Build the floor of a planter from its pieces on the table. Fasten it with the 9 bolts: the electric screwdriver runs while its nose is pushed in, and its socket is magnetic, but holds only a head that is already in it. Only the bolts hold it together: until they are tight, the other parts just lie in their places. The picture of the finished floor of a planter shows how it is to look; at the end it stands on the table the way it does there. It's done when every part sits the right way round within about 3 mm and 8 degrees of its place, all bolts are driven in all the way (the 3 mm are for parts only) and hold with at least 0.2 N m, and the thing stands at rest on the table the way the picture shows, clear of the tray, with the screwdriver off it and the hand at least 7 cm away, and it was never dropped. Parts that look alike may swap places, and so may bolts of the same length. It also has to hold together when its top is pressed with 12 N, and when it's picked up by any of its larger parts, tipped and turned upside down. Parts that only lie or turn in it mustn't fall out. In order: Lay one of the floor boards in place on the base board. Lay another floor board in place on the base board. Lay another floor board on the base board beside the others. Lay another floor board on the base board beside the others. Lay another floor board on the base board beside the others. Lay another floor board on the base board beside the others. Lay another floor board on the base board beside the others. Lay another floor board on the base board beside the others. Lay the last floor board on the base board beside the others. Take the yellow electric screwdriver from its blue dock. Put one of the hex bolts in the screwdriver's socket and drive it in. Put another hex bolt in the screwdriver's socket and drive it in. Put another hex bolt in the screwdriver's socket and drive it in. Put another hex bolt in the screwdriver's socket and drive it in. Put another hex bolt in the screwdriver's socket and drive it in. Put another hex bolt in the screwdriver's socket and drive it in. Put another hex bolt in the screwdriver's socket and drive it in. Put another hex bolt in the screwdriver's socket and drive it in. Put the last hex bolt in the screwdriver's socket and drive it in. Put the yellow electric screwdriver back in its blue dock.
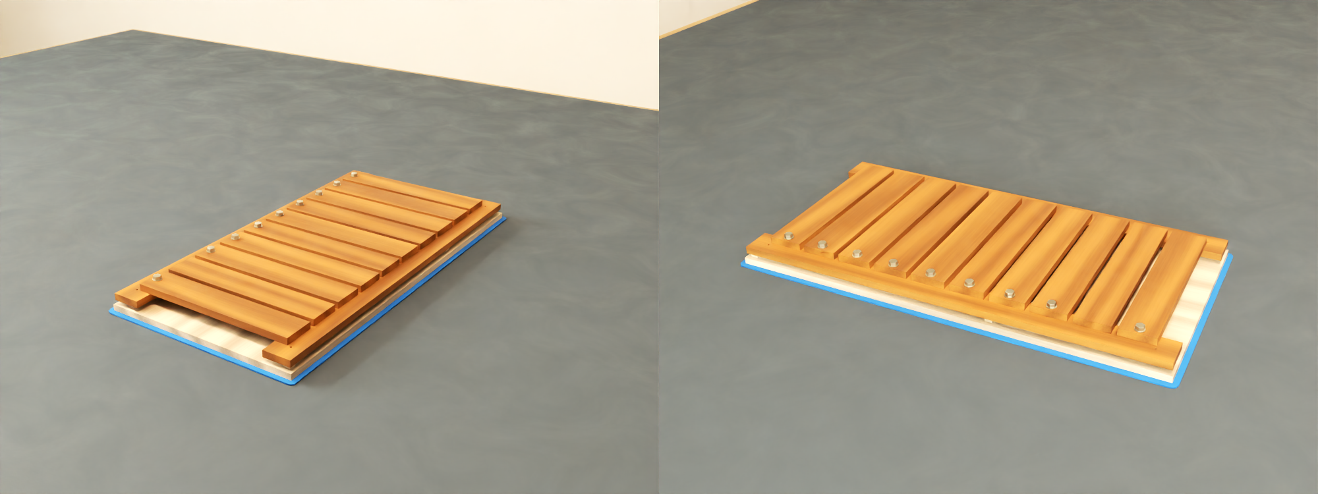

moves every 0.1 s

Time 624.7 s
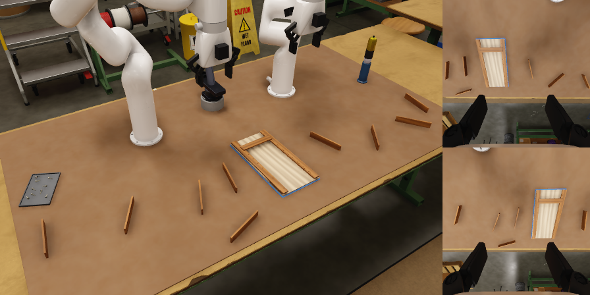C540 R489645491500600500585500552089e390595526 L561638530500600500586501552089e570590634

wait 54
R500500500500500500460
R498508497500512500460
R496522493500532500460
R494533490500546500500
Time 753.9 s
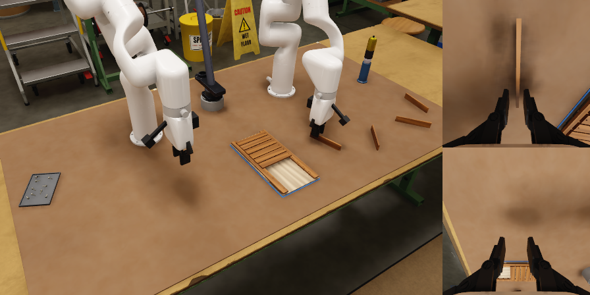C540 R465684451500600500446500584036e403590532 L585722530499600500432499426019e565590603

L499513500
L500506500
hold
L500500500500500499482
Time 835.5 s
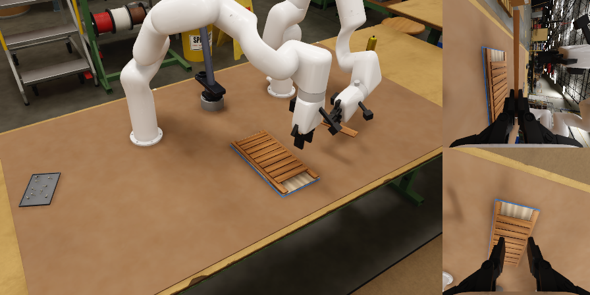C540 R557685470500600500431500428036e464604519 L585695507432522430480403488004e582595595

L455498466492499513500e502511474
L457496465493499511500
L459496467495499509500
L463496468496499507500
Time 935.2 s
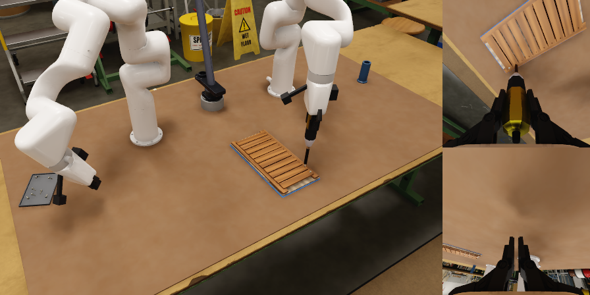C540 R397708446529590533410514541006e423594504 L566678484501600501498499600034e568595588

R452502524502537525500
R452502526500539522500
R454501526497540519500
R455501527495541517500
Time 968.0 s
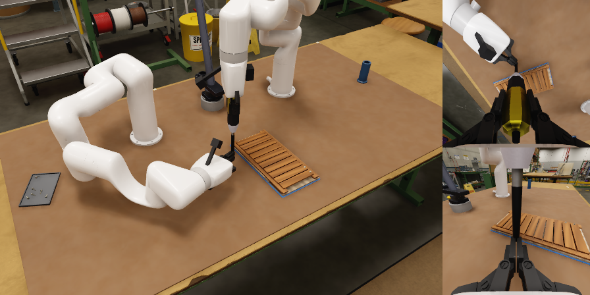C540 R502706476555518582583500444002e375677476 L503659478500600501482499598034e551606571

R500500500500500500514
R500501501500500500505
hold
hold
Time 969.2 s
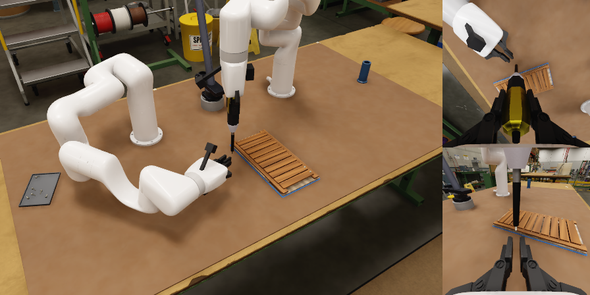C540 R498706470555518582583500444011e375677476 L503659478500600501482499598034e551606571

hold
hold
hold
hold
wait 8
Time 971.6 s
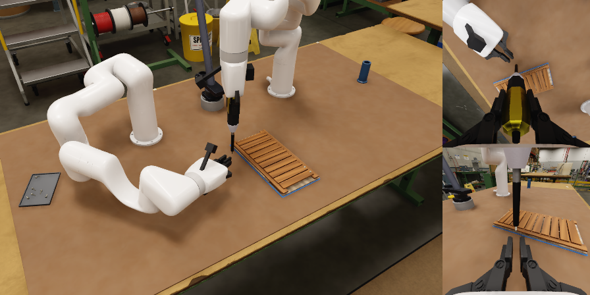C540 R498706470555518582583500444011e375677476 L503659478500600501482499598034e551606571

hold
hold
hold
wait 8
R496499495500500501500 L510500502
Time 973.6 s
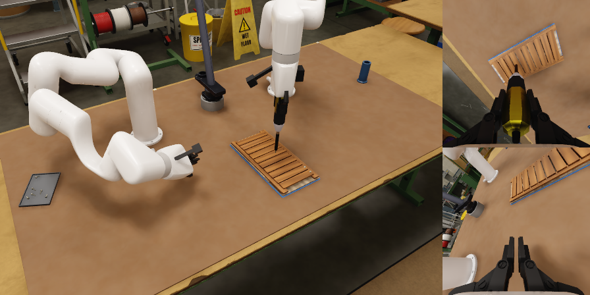C540 R469707474550551570535562430006e360640495 L542665486501600500493500600034e563594590

R453502514507529536500 L552508508500504500500
R450502509507532535500 L543513506500503500500
R448503506507533534500 L528523504500502500500
R446503503508534533500 L515527502
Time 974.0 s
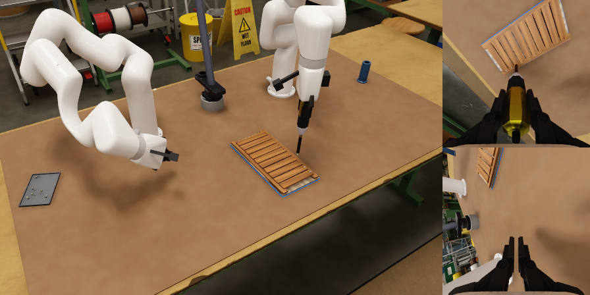C540 R448708479546571553467570436006e363616523 L560671488500600501497499600034e565593593

R443503499508536532500 L506521501
R443503494508537530500e533471541 L502511500
R444503491508538530500 L500505501
R446502488507538528500
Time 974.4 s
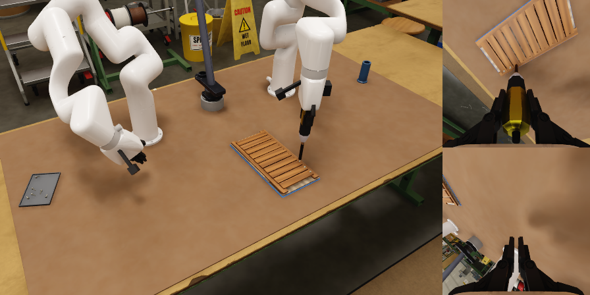C540 R425710477536584540415548476006e377603541 L562678489501600501497499600034e566593593

R446502487507538527500e534480508
R445502485506539526500
R446501483505538524500 L500499500
R445500481503539522500
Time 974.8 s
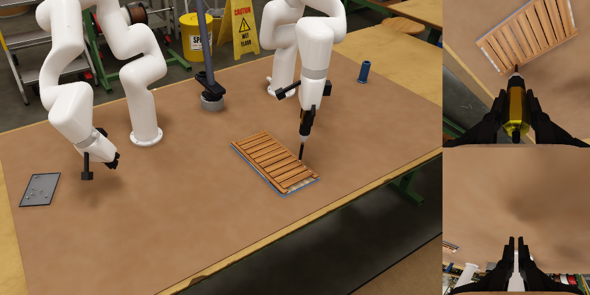C540 R405710472524592532405517525006e391595541 L562678489501600501497499600034e566593593

R445499482501541519500e523490488
R445499483499541517500
R443500483498542516500
R449500483497539514500
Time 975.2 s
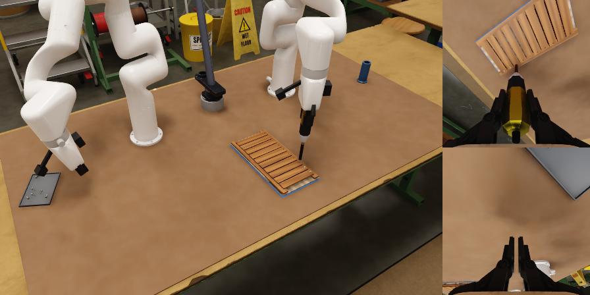C540 R382710464515597521434494575006e402591533 L562678489501600500497500600034e566593593

R455500485496535511500e523496470
R462499486496529509500
R459499485495531509500
R453500485494537509500
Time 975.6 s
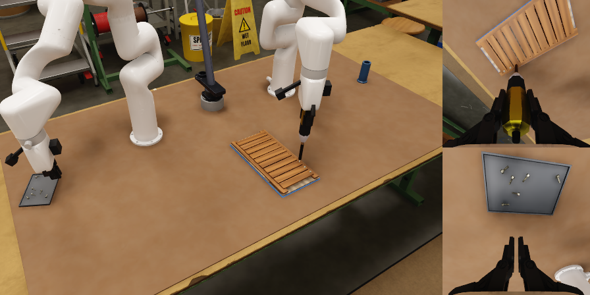C540 R360709457506599509487492599006e403590527 L562678489501600500498500600034e566593593

R455506486494537508500 L500499500
R462515487495532506500
R477525491496521503500
R490528494498509502500
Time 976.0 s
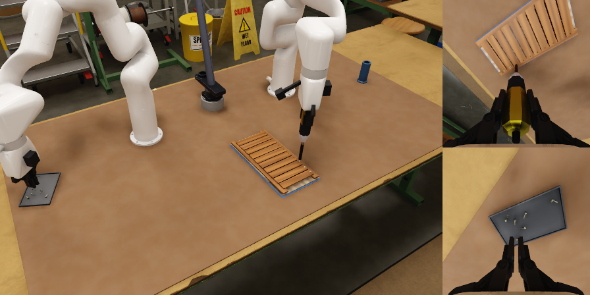C540 R344715452501600501532499595006e389596528 L562678489501600500497500600034e566593593

R499524497
R503512499
hold
hold
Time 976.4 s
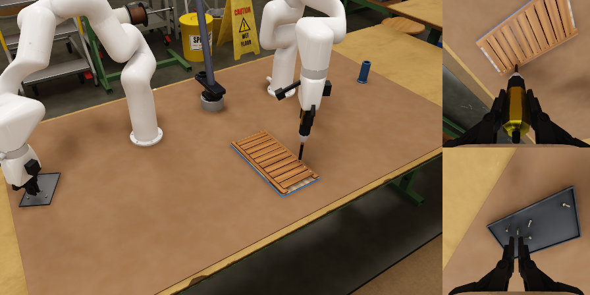C540 R344721452500600500534500594006e384598526 L562678489501600501497499600034e566593593

hold
hold
R500501500
hold
hold
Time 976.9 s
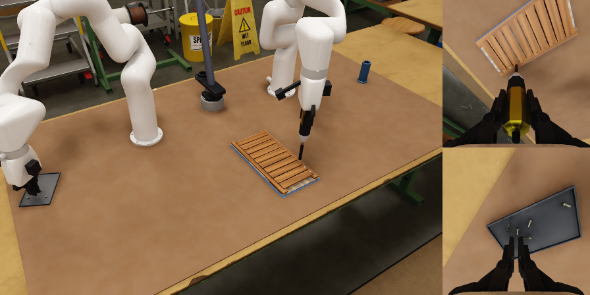C540 R344721452500600500534500594006e384598526 L562678489501600501497499600034e566593593

hold
hold
hold
hold
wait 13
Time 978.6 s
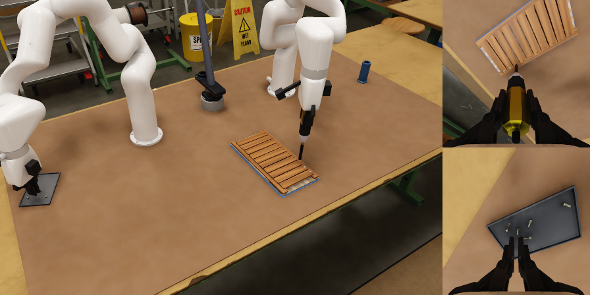C540 R344721452500600500534500594006e384598526 L562678489501600501497499600034e566593593

hold
hold
hold
hold
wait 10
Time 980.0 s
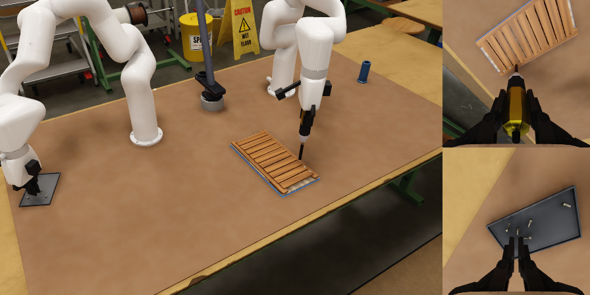C540 R344721452500600500534500594006e384598526 L562678489501600501497499600034e566593593

hold
hold
hold
hold
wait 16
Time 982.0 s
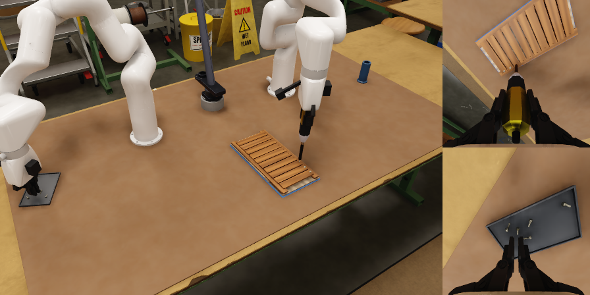C540 R344721452500600500534500594006e384598526 L562678489501600501497499600034e566593593

hold
hold
R500501500499500497500
R499503502496500489500 L500500501
R498505504494500483500
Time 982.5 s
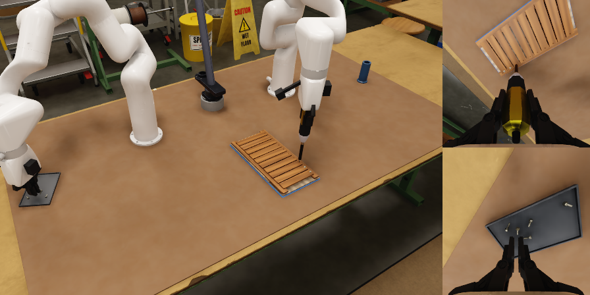C540 R344721452506600498534500594006e381600528 L562678489501600501497499600034e566593593

R498506503494500486500 L500500501
R500506500496500491500
R499506500 L500501501
R499505501 L500502501
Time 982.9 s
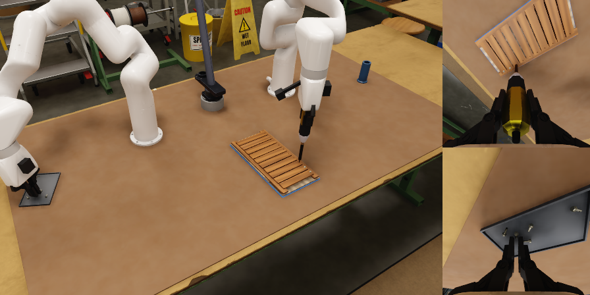C540 R343724453521598492534500594006e374605533 L562678489501600500497500600034e566593593

R500502499 L500502500
R500502500 L500502499
hold
hold
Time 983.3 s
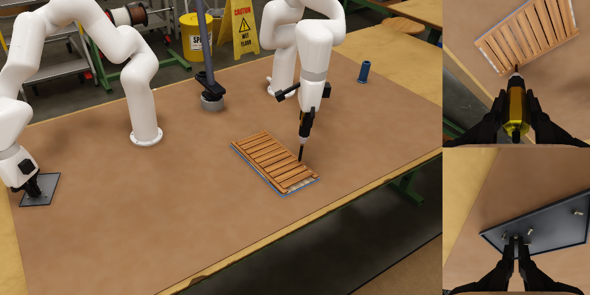C540 R343725453521598492534500594006e373605533 L562680489501600501497499600034e566593593

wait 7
R500501500
hold
hold
hold
hold
hold
R500501500500500500495 L500500500
L500501500
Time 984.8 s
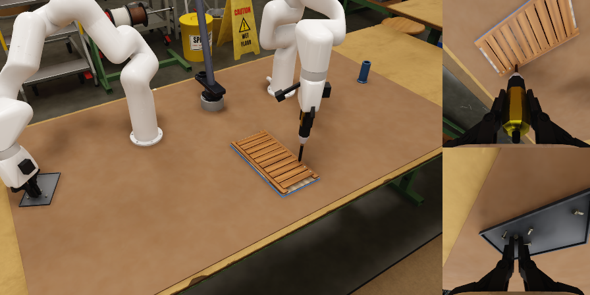C540 R343725453521598492534500594006e373605533 L562679489501600500497500600034e566593593

L500503501
L500503500
L500503500
L500505500
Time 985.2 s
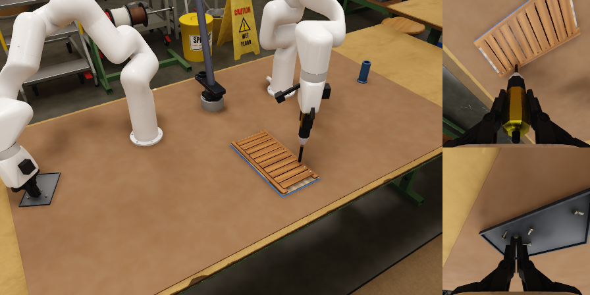C540 R343725453521598492534500594002e373605533 L562680489501600501497499600034e566593592

hold
L500505501
R501499499 L500504501
R501495498
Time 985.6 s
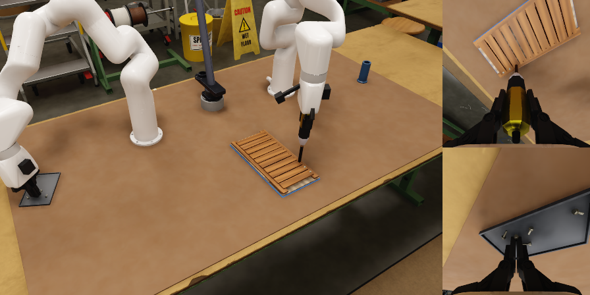C540 R343725453521598492534500594002e373605533 L562681489501600501497499600034e566593592

R501493496
R502497494
R503502495 L500505501
R502504497
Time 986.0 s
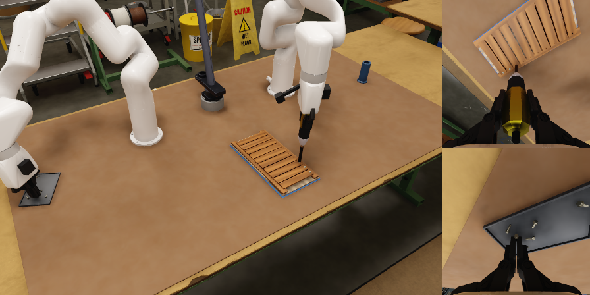C540 R345724450521598493534500594002e373605532 L562681489501600501497499600034e566593592

R499503499
R500502499
R500500499500500500514
L500504500
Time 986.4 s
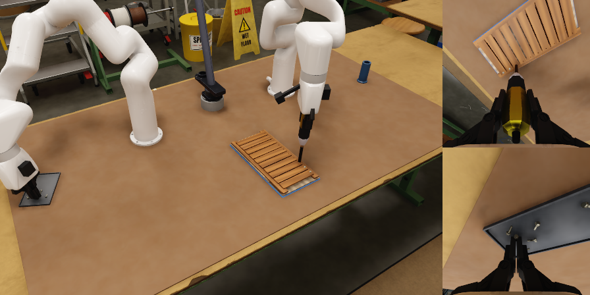C540 R344725450521598492534500594005e373605531 L562681489501600501497499600034e566593592

R501500500500500500503
hold
R501501500501500503500
R500501499503500509500 L500504501
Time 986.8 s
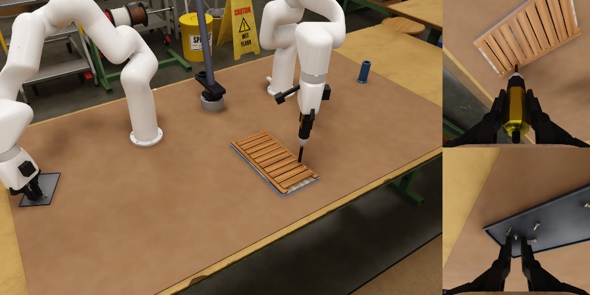C540 R344725450519598493534500594011e373605531 L562681489501600501497499600034e566593592

R502501498505499513500
R502501499506500515500 L500504501
R501501500504500512500
R501501500 L500504501
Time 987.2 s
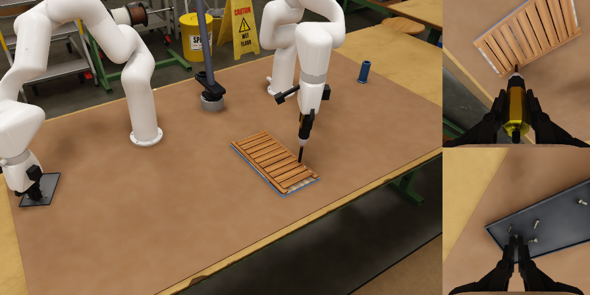C540 R345725449501600499533500594006e380601525 L562681489501600501497499600034e566593592

R499501501
R502502500 L500505501
hold
hold
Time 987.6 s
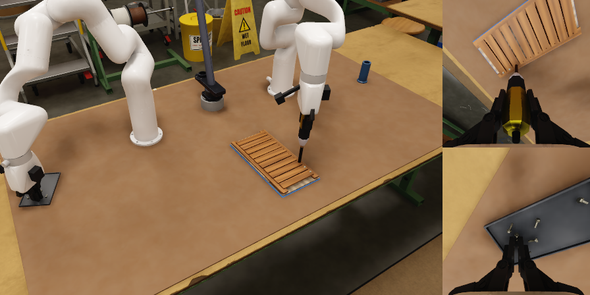C540 R346726449500600500533500594006e381600524 L562682489501600501497499600034e566593592

hold
L500505501
hold
hold
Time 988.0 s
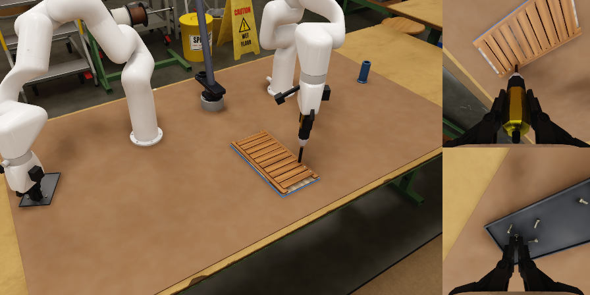C540 R346726450500600500533500594006e381600524 L562682489501600501497499600034e566593592

hold
hold
hold
L500505501
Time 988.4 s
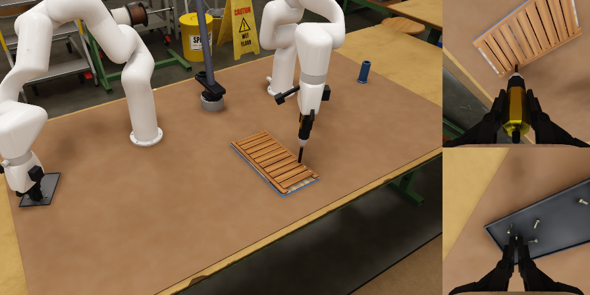C540 R345726450500600500533500594006e381600524 L562682489501600501497499600034e566593592

hold
L500504502
hold
hold
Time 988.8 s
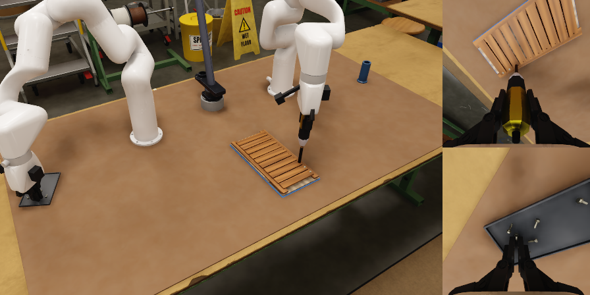C540 R345726450500600500533500594006e381600524 L562682489501600500496500600034e566593592

L500505501
hold
L500505500
hold
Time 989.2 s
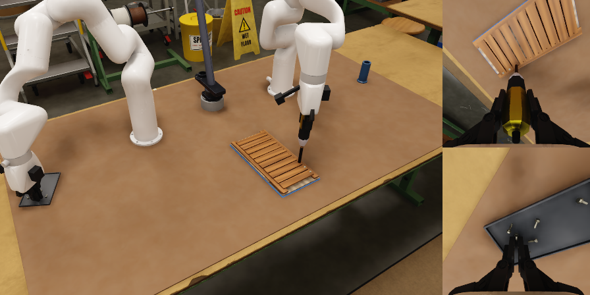C540 R345726450500600500533500594006e381600524 L562682489501600501497500600034e566593592

L499505501
L499505501
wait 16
R499501501
hold
hold
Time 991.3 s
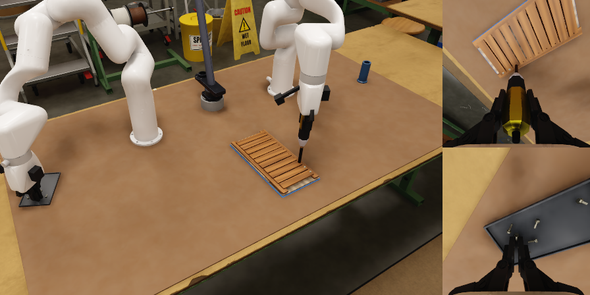C540 R345726450500600500533500594006e380600524 L562682489501600501497499600034e566593592

hold
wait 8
R500501501500500500494
hold
hold
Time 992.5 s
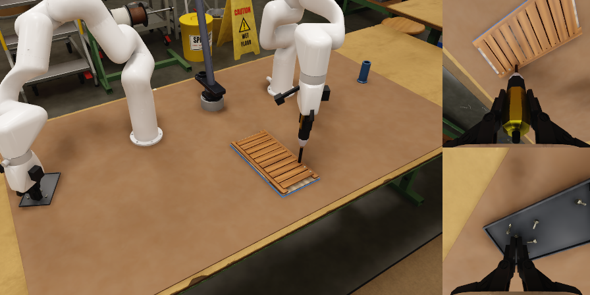C540 R345726450500600499533501594003e381600524 L562682489501600501497499600034e566593592

hold
hold
hold
hold
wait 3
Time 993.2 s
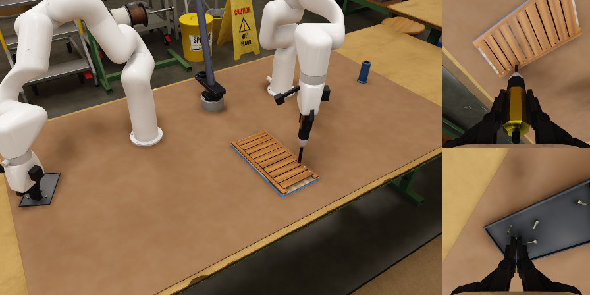C540 R345726450500600500533500594002e381600524 L562682489501600501497499600034e566593592

hold
hold
hold
hold
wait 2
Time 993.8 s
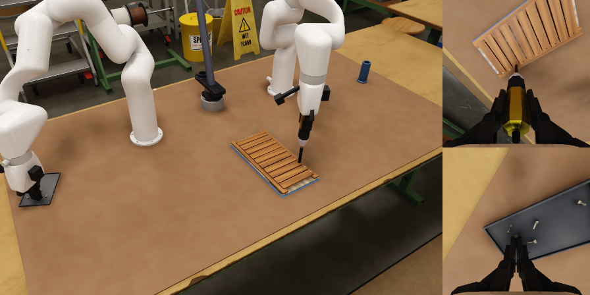C540 R345726450500600500533500594002e381600524 L562682489501600501497499600034e566593592

hold
hold
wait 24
R500496500 L500503501
R500489501 L500500501
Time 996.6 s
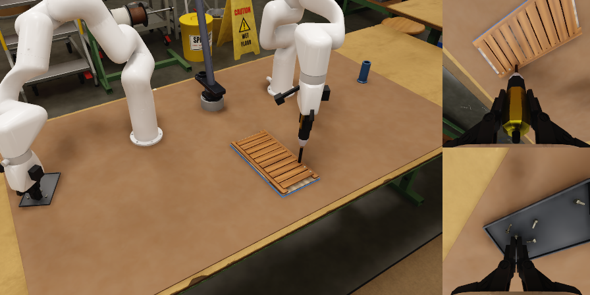C540 R345725450500600500533500594002e381600525 L562682489501600501497499600034e566593592

R500475500 L500496501
R500462499 L499492501
R506454496500498500500e540481502 L497480500
R516455496501493499500 L493464498
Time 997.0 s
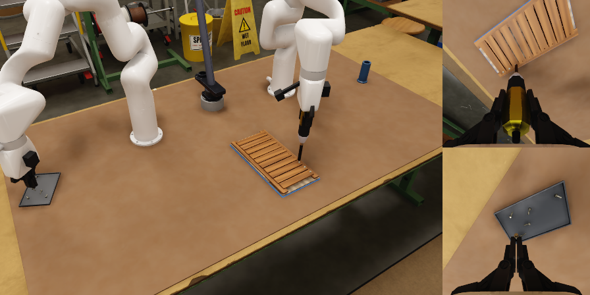C540 R347709450499600499531501595002e392594527 L561677489501600501497500600034e566593593

R531464493500485500500 L480462494
R543480493501480499500 L462473492
R551496492501476499500e567497478 L450483491
R552502491500475500500 L448485490
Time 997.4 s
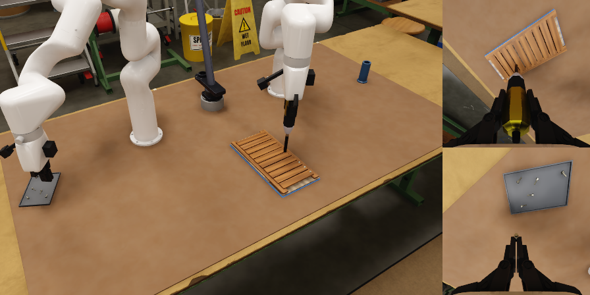C540 R365702446499600500501500600002e419589520 L545666486501600501497499600034e564594591

R552504491500475500500 L448486490
R552505490500476499500 L446490491
R553507490500475499500 L444489490
R552508491500475499500e514501509 L446488489
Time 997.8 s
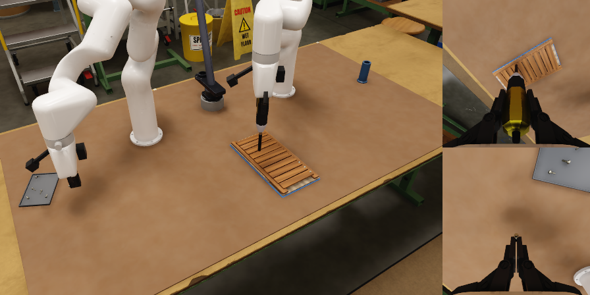C540 R387704442499600500466500594002e435591520 L523662481501600501497499600034e560598582

R551508492500475500500 L449489489500495500500
R551508492500475500500 L450491490500487500500
R553508492500474500500 L461493492499473500500
R550506493500476499500e499499506 L478496496499459500500
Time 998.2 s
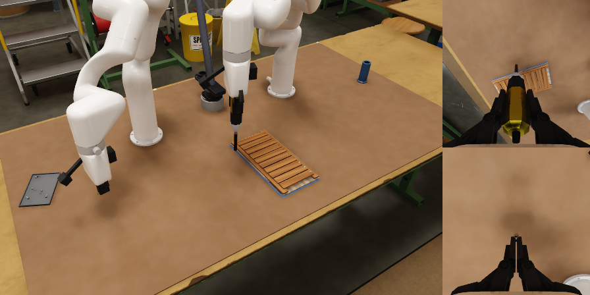C540 R409707439499600499434500575002e440591524 L504659478501600501470499595034e552605572

R552505492500475499500 L493497497499449500500
R552504491500474499500 L498498499500447501500
R555505491501472498500 L499499501500451500500
R554507493501471497500 L502499500500458500500
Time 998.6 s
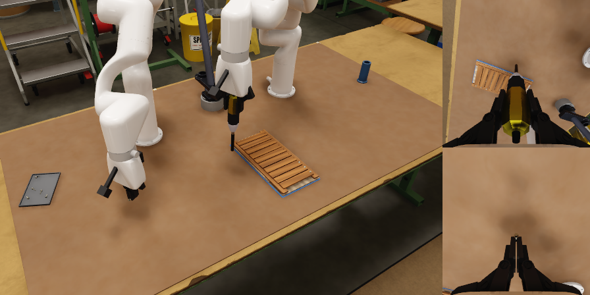C540 R431710436501600501411501545002e436591524 L503659478499600502414499551034e549606572

R553507495501469495500e483499486 L501499500500471500500
R553506496502466493500
R552506499503463491500 L499499501500497500500
R550506502505460488500
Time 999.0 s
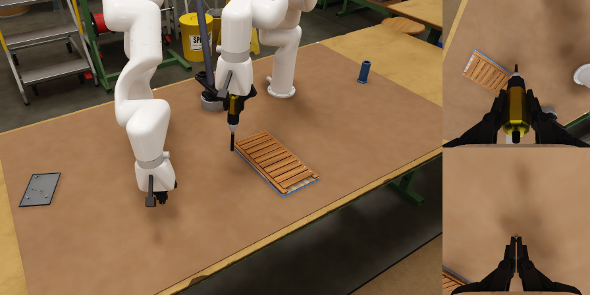C540 R453712436509599507401510495002e437592518 L504659478499600502406498534034e549605573

R549504505506457486500
R545503508508458485500
R541502510509458484500e523514480
R534501511510458483500
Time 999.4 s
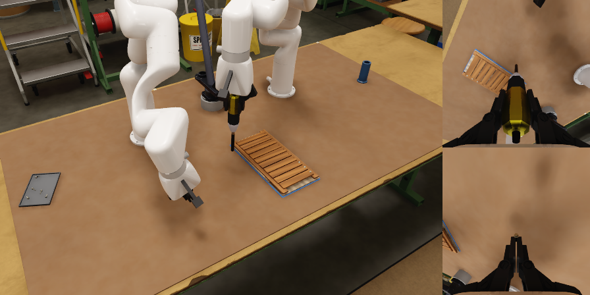C540 R470713438518595525421529447002e446596511 L504659478499600502406498534034e549605573

R527499512511459482500
R521498514513461483500
R517498515513462480500
R515498516512465476500
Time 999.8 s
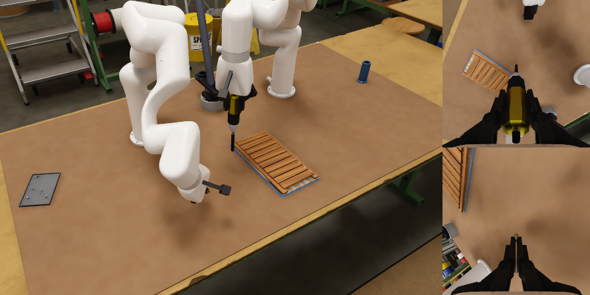C540 R481713445519582554481557420002e452603501 L504659478499600502406498534034e549605573

R513497516511469471500e504518475
R515497517511471468500
R514499516510473466500
R514499515510476464500
